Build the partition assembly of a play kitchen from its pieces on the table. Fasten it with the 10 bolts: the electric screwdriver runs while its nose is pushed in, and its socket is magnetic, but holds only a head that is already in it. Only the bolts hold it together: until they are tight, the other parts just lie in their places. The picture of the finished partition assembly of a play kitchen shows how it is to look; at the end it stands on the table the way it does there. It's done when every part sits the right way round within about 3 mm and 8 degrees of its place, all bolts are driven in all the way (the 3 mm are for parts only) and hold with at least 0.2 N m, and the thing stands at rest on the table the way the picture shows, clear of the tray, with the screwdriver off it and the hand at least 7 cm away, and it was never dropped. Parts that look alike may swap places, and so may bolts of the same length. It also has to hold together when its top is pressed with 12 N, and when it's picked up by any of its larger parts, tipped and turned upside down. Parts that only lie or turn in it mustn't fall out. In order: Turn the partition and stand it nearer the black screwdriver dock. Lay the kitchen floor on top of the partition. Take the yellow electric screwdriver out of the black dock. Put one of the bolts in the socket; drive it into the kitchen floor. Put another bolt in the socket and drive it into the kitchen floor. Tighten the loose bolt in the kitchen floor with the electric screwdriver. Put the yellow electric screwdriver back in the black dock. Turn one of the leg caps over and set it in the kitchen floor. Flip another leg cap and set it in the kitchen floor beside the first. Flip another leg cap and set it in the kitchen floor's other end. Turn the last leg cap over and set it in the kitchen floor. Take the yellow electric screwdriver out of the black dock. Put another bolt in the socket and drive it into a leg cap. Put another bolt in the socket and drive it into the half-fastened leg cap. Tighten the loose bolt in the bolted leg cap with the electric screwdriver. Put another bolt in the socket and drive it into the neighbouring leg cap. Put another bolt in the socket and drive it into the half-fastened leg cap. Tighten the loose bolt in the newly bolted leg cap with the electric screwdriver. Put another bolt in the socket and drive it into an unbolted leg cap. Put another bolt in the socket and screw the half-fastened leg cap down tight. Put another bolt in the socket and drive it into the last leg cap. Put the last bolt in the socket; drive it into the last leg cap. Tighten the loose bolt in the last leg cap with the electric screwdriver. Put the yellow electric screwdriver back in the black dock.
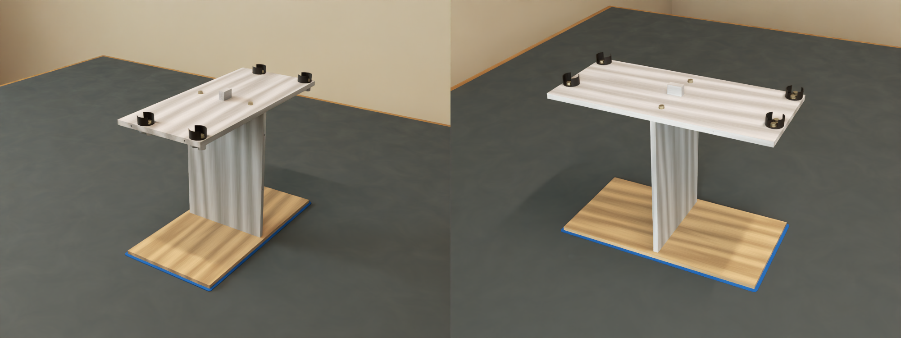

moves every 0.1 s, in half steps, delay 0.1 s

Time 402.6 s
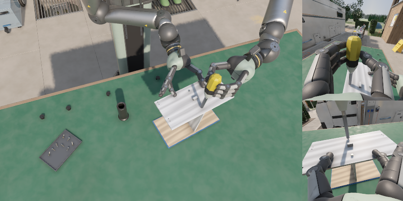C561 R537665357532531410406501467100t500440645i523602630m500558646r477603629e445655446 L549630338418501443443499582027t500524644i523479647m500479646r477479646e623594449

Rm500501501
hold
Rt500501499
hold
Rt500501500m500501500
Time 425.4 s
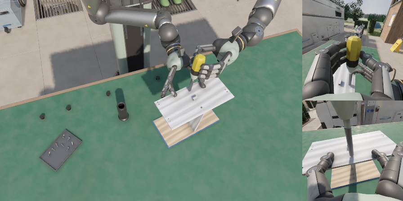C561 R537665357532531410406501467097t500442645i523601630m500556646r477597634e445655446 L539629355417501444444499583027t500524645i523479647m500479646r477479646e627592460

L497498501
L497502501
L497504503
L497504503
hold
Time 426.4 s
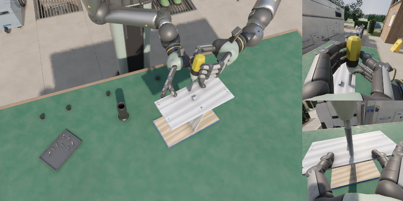C561 R537665357532531410406501467097t500442645i523601630m500556646r477597634e445655446 L539630356417501444444499583027t500524645i523479647m500479646r477479646e627592460

hold
hold
hold
hold
hold
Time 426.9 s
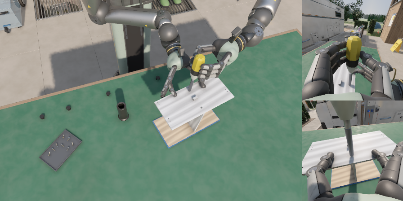C561 R537665357532531410406501467097t500442645i523601630m500556646r477597634e445655446 L539630356417501444444499583027t500524645i523479647m500479646r477479646e627592460

hold
hold
hold
hold
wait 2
Lr500513496
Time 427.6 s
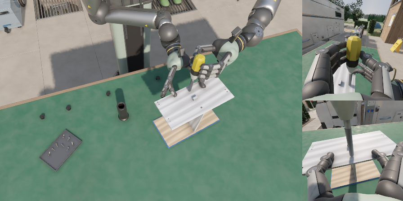C561 R537665357532531410406501467097t500442645i523601630m500556646r477597634e445655446 L539630356417501444444499583027t500524645i523479647m500479646r477479646e627592460

hold
Li500515494
hold
hold
hold
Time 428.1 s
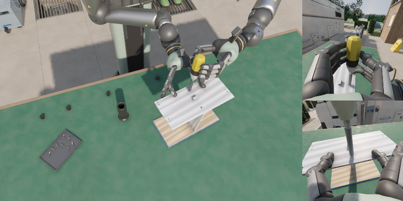C561 R537665357532531410406501467097t500442645i523601630m500556646r477597634e445655446 L539630356417501444444499583027t500524645i523480647m500479646r477479646e627592460

hold
Li500515495
hold
hold
L497500501
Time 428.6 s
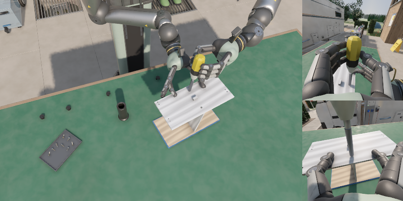C561 R537665357532531410406501467097t500442645i523601630m500556646r477597634e445655446 L539630356417501444444499583027t500524645i523479647m500479646r477479646e627592460

L497494501
L497492501
hold
L496496500
L496500500e501496494
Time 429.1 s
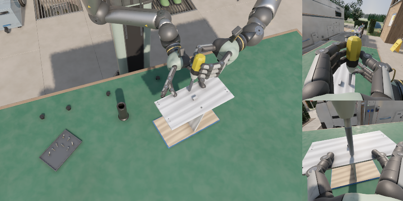C561 R537665357532531410406501467097t500442645i523601630m500556646r477597634e445655446 L539629356417501444444499583027t500524645i523480647m500479646r477479646e627592460

L497502501
L497504501r500514495
L497504501
hold
hold
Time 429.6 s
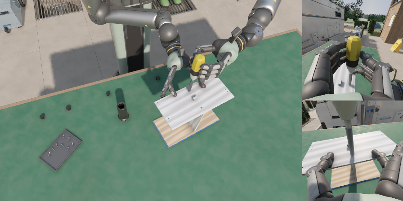C561 R537665357532531410406501467097t500442645i523601630m500556646r477597634e445655446 L539630355417501444444499583027t500524645i523479647m500479646r477479646e627591459

hold
hold
hold
hold
hold
